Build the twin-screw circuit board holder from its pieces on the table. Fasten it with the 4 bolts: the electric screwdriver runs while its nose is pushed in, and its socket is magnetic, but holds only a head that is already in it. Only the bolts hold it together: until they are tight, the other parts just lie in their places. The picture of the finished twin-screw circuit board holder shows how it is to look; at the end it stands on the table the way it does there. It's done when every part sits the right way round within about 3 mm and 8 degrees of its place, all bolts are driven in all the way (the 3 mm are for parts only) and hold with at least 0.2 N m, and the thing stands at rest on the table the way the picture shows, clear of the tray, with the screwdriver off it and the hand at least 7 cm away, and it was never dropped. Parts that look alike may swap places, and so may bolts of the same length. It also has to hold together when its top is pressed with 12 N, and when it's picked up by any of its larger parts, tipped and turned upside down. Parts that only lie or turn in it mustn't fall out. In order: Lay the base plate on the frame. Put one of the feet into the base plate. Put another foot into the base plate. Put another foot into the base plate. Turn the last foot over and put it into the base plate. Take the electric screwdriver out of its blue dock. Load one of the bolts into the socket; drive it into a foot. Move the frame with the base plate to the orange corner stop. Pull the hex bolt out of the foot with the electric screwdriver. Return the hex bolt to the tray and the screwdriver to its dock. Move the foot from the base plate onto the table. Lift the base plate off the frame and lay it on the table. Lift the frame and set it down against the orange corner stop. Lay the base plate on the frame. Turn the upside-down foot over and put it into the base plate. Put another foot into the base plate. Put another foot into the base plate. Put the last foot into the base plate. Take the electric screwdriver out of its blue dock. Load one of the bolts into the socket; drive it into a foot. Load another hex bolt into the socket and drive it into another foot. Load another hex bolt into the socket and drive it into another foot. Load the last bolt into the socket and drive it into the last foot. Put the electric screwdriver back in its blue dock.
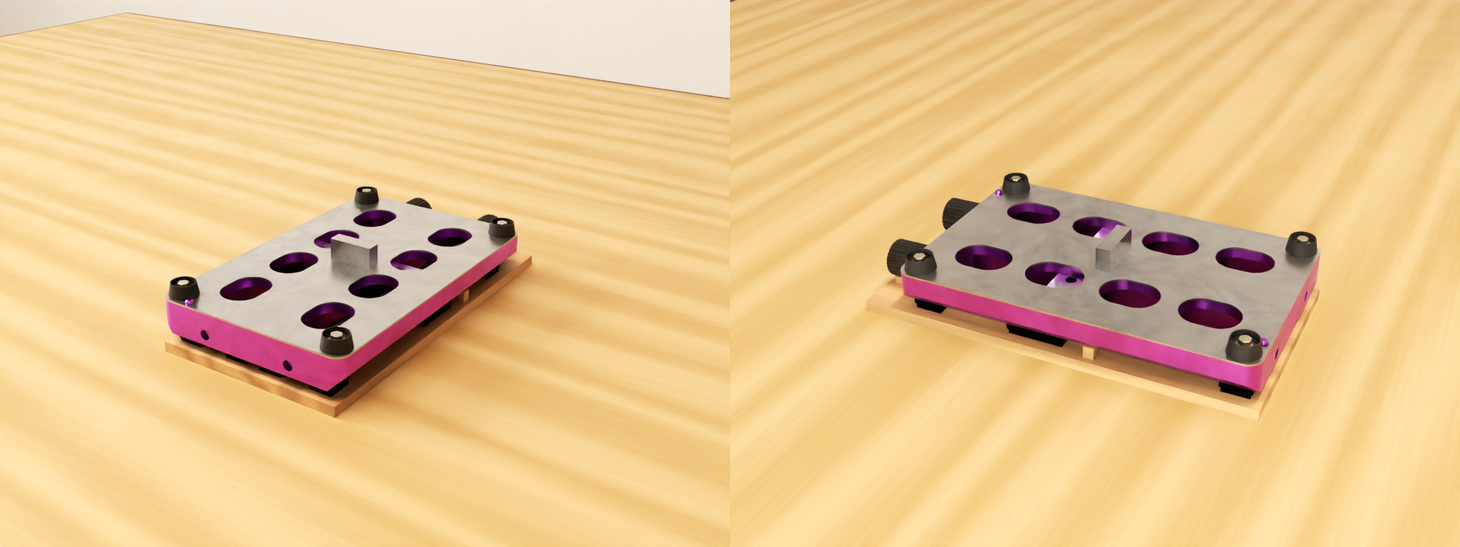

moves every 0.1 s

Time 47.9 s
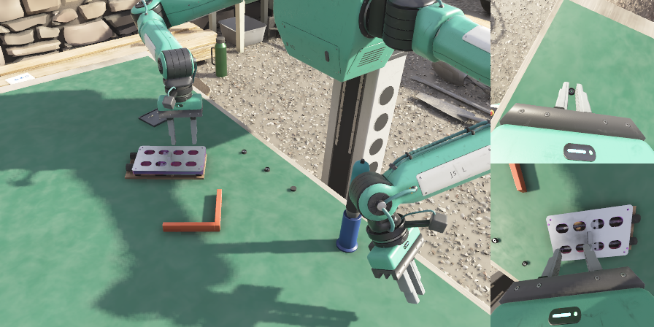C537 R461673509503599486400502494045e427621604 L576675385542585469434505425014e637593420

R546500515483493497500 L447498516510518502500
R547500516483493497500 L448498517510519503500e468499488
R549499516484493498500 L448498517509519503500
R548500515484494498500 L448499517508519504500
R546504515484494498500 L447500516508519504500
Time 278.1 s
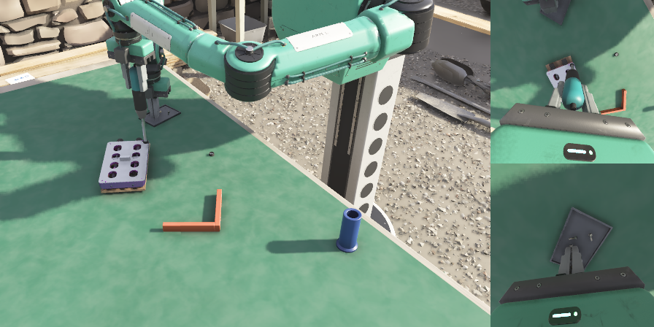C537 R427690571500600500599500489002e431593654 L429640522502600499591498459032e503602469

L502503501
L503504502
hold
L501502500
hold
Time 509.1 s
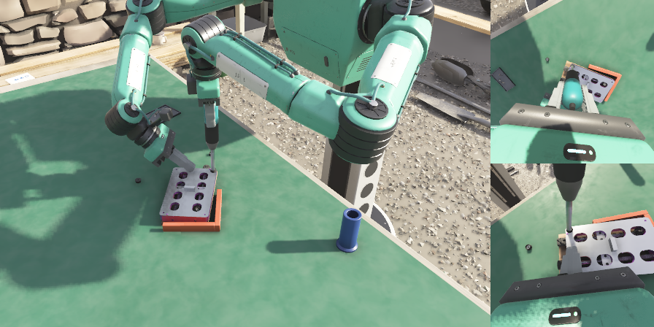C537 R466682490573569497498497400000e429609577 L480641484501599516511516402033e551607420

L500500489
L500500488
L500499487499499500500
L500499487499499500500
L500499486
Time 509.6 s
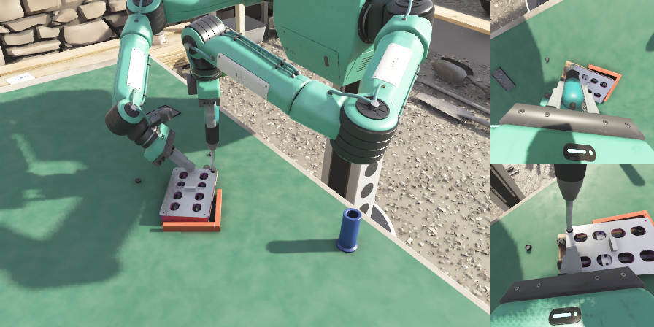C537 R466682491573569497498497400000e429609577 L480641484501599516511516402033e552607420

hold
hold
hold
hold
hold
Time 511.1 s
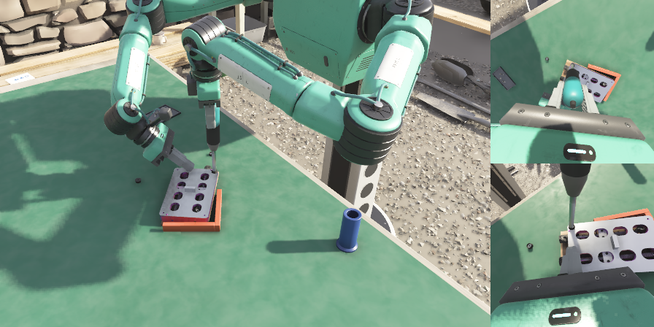C537 R465682491572569498499498400000e429609577 L480640482500598518511517402033e553608419

L500501487
L500499486499499500500
L500499485
L501499485
hold
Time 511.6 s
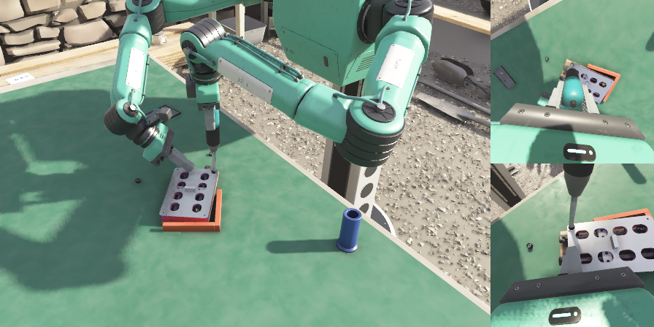C537 R465682491572569498499498400000e429609577 L480640481500598520511520403033e555608419

L501499490496500500500
hold
hold
hold
L500500490
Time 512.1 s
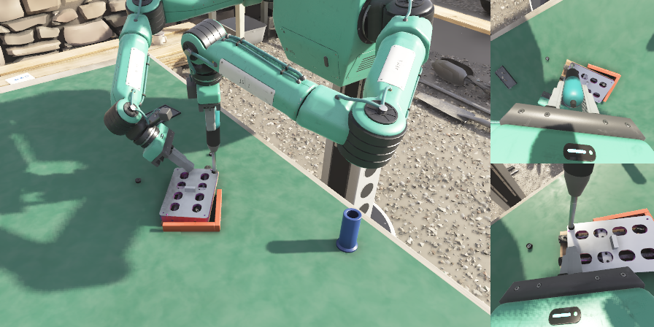C537 R465682491572569498499498400000e429609578 L480640481500598521511521403033e555608419

L500499489
L501499488
L501499488496500500500
L501500488
L501499488
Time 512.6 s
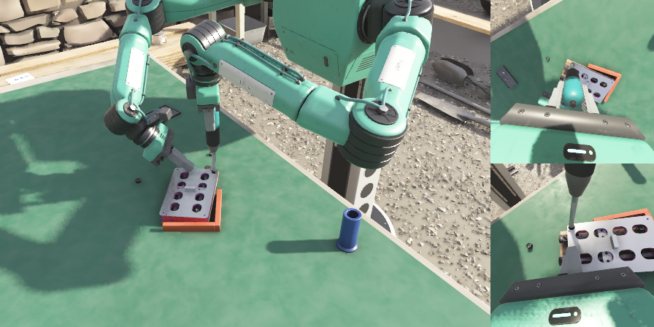C537 R465682491572569498498498400000e429609578 L479640480500598522511522403033e555609419

hold
hold
hold
L502499488496500499500
L502499487
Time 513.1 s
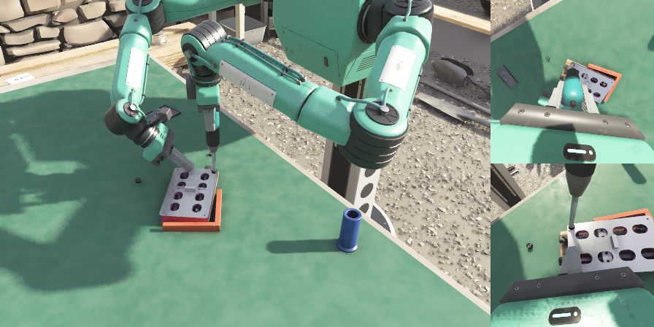C537 R465682491572569498499498400000e429609578 L480641480500597522511522403033e556609418

L502499487
L502498486496500499500
L501499486
L501498486
hold
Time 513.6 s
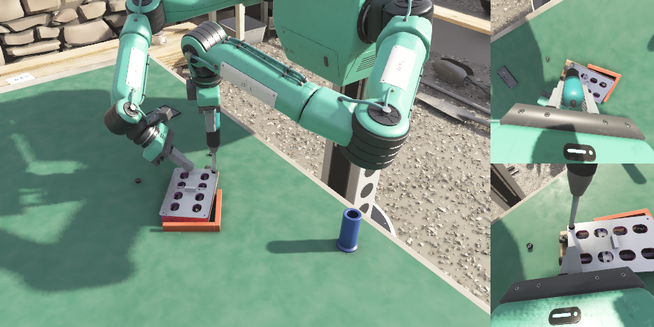C537 R465682491572569498499498400000e429609578 L480640480500597523511523403033e556609418

hold
hold
hold
hold
hold
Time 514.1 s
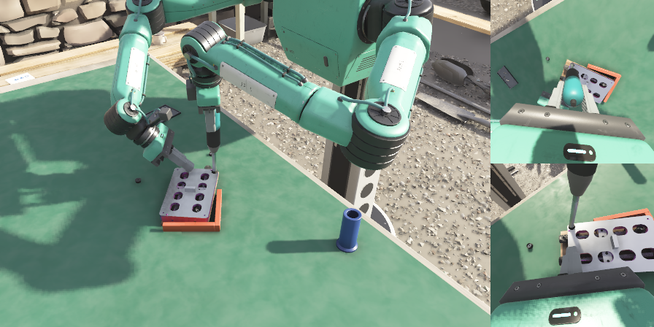C537 R465682491572569498499498400000e429609578 L480640479500597523511523403033e556609418

L501498488495499500500
hold
hold
hold
hold
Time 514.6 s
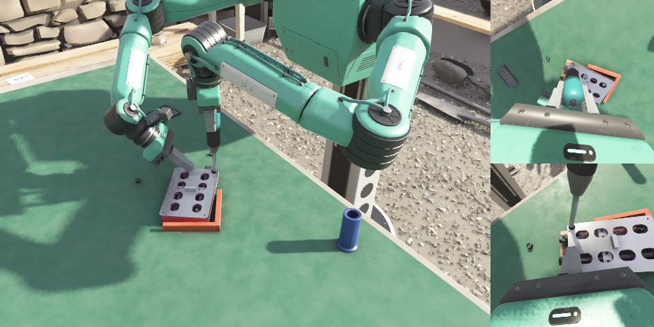C537 R465682491572569498499498400000e429609578 L480640479500597523511523403033e557609418

L501499487
L500498487
hold
hold
hold
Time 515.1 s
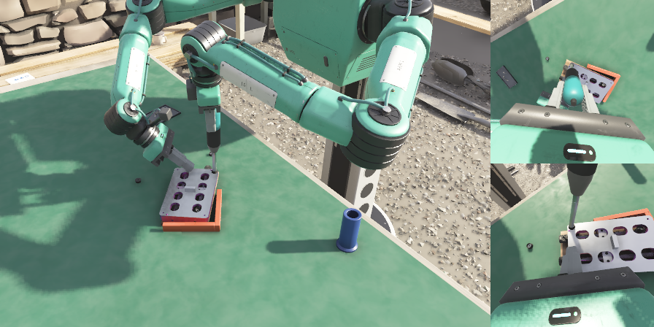C537 R465682491572569498499498400000e429609577 L480640479500597522511522403033e556609418

hold
hold
hold
hold
hold
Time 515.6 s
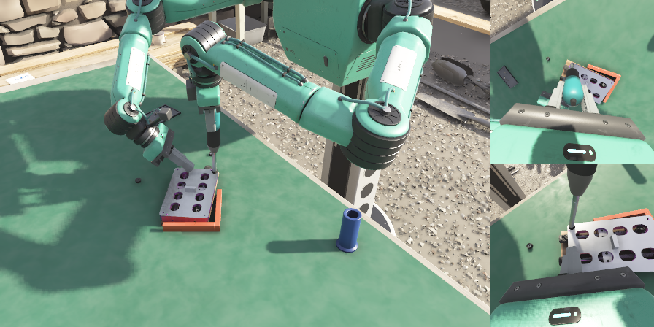C537 R465682491572569498499498400000e429609578 L480640479500597523511523403033e557609418

hold
hold
L501500488
L501499488
hold
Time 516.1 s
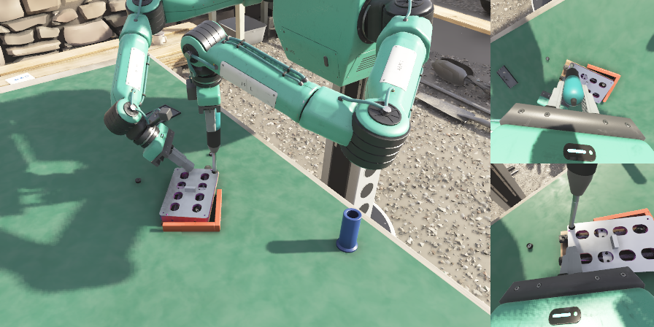C537 R465682491572569498499498400000e429609577 L480640479500597523511523403033e556609418

L500500488
L501499488
hold
hold
hold
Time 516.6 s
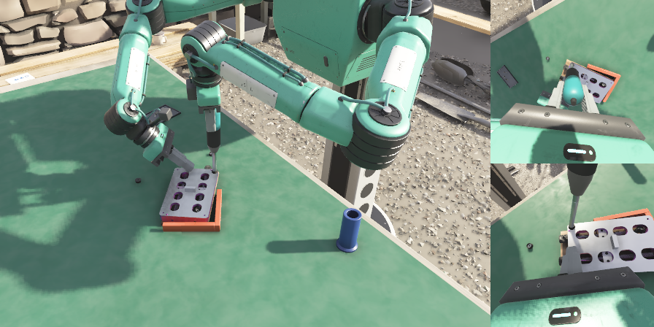C537 R465682491572569498499498400000e429609578 L480640479500597523511523403033e556609418

L501501488
L501500488
hold
hold
hold
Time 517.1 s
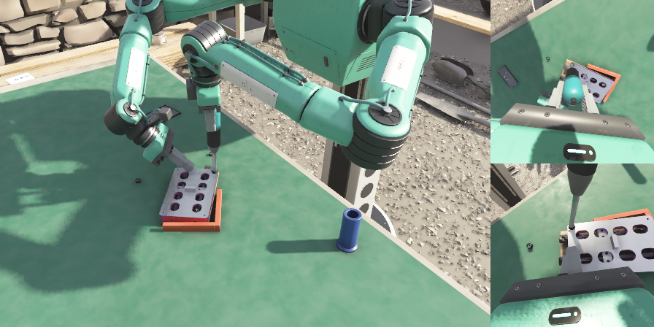C537 R465682491572569498499498400000e429609578 L480640479500597523512523403033e557609418

hold
hold
hold
hold
hold
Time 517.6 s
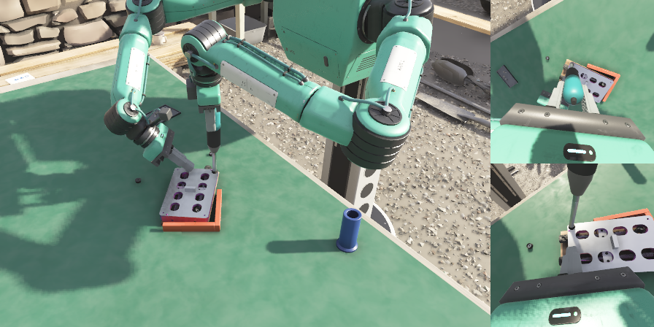C537 R465682491572569498499498400000e429609577 L480640479500597523511522403033e556609418

hold
L501501489496500500500
L501502488497500500500
L501502488498500500500
L501504488500500500500
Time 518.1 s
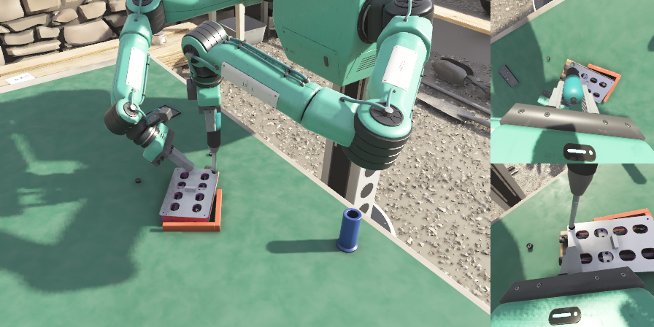C537 R465682491572569498499498400000e429609577 L480640479499597524511524404032e557609418

hold
L501503489499500500500
Le504496498
hold
hold
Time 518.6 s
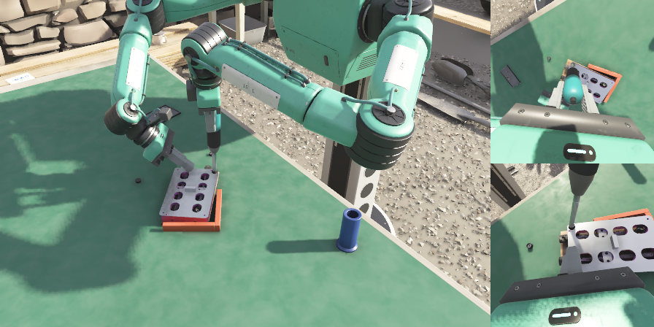C537 R465682491572569498499498400000e429608577 L480640478500597526511525404033e558608418

hold
hold
hold
hold
hold
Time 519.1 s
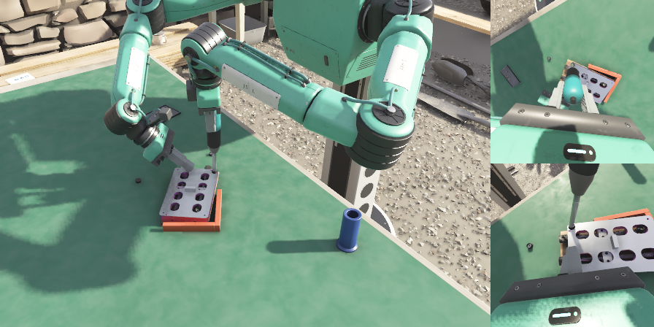C537 R465682491572569498499498400000e429609577 L480640479500597525511525404033e558608418

L501504489499500500500
L501504488500500500500
L501504487501500500500
L501504487
hold
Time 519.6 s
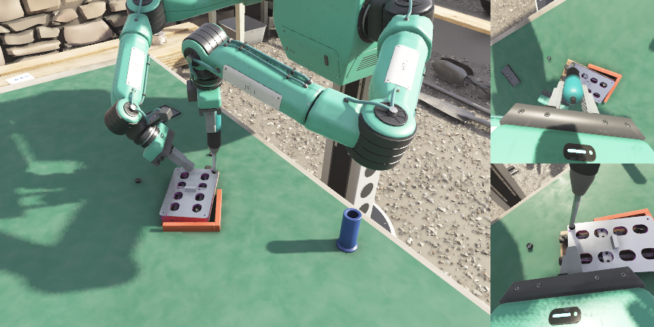C537 R465682491572569498499498400000e429609577 L480640478499596526511526404033e559609417

hold
L501505488
L501504488
L501505488
L501504487
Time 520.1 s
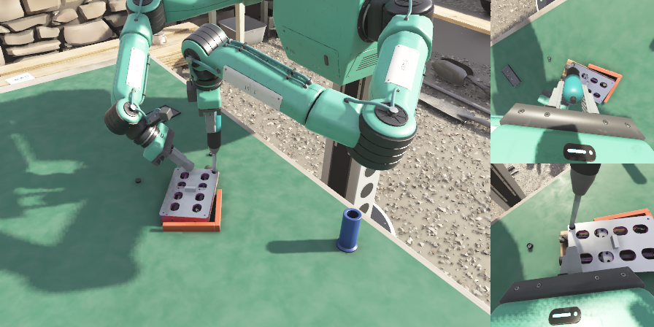C537 R465682491572569498499498400000e429609577 L480640478499596527511526404032e559609417

L501505487501500500500
L501505486502500500500
L501504485
hold
hold
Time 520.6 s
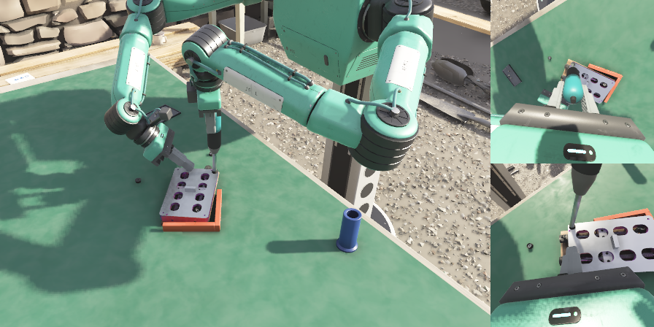C537 R465682491572569498499498400000e429609577 L480640477499596528511528405033e560609417

hold
L501504487
hold
L501504492
L500503491499500499500
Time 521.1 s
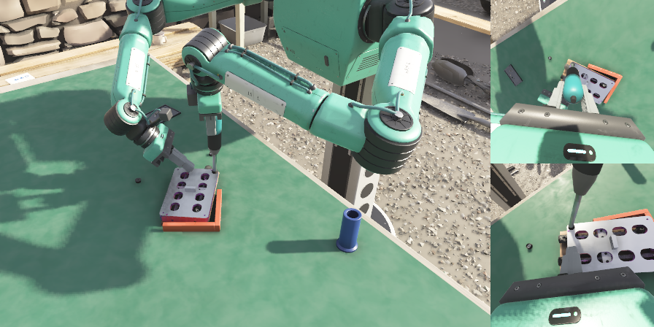C537 R465682491572569498499498400000e429609577 L480640476499595530511530405033e561610417

L500503489
L500503489500500500500
hold
hold
hold
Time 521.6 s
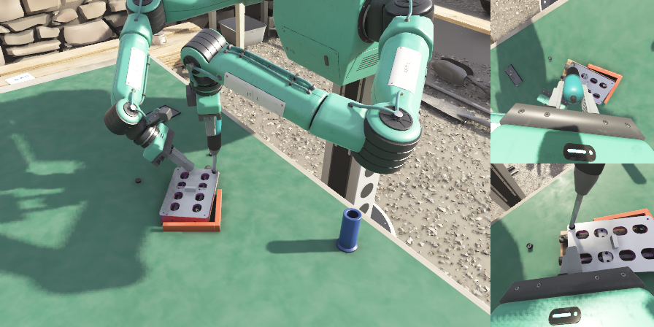C537 R465682491572569498499498400000e429609577 L480640476499595531511531406033e561610417

hold
hold
L501504490
L501503489500500501500
L501503487501500500500
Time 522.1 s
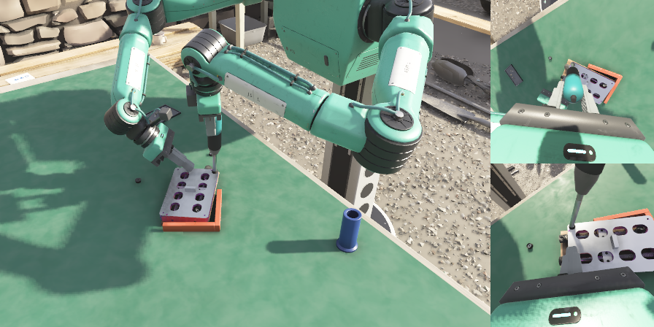C537 R465682491572569498499498400000e429609577 L480640475499595532511532406033e561610417

L500503488501500500500
L500503488
hold
hold
L501503488
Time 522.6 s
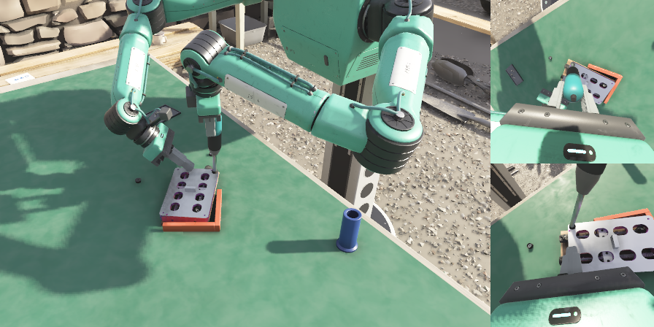C537 R465682491572569498499498400000e429609577 L480640475499595532511532406033e562610417

hold
hold
L502502490499500500500
L502504489500500500500
L502504489501500500500
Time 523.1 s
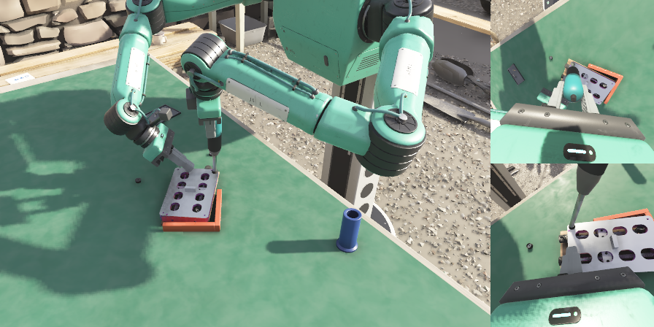C537 R465682491572569498499498400000e429609577 L480640474498594535511535407033e563611416

L502504490
L502503490
hold
hold
hold
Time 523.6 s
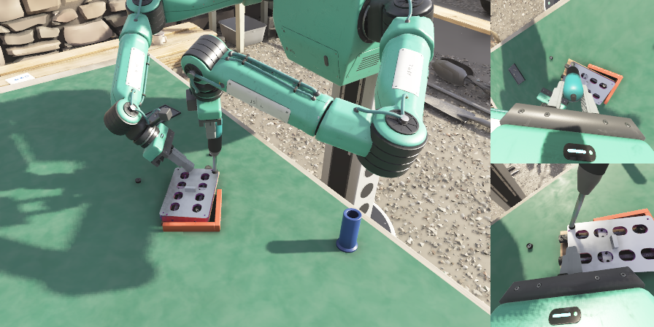C537 R465682491572569498499498400000e429609577 L480640474498593536511536407032e563611416

L502503491
L501503490500500500500
L501503489501500500500
hold
L502503488501501500500
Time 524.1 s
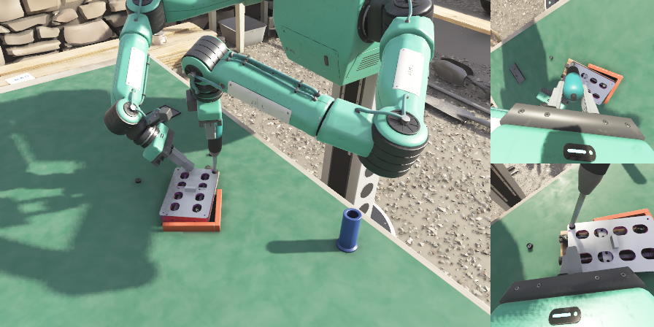C537 R465682491572569498499498400000e429609577 L480641473498593536511536408033e564612416

hold
hold
hold
hold
L502504490
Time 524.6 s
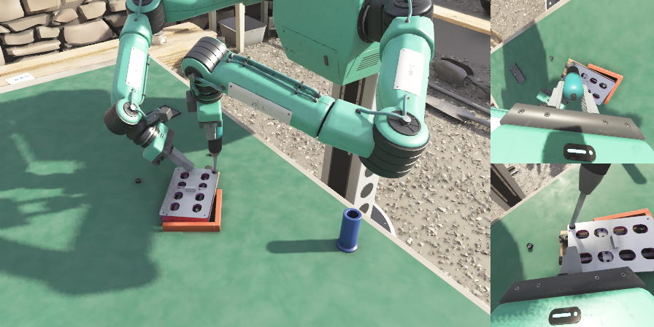C537 R465682491572569498499498400000e429609577 L480641473498593537511537408033e564612416

L501504489500500500500
L501504489501500500500
L501504487
L502504487502500500500
L502504487
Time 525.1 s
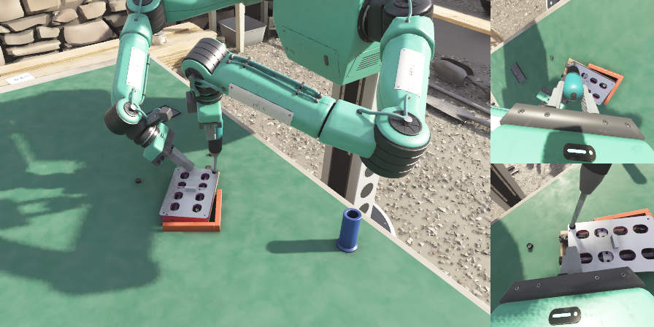C537 R465682491572569498499498400000e429609577 L480641472497592538511538408033e565612416

hold
hold
hold
L504505488500502499470
hold
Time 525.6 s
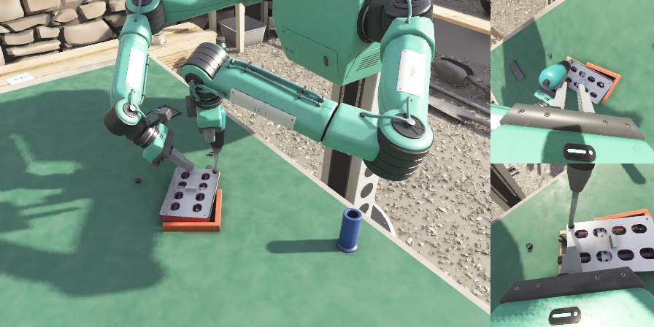C537 R465682490572569498499498400000e429608577 L480642469497592539512539409011e567613415

R500500500500500500500 L500499501500500500500
R500500501
L499499502
R502500502
hold
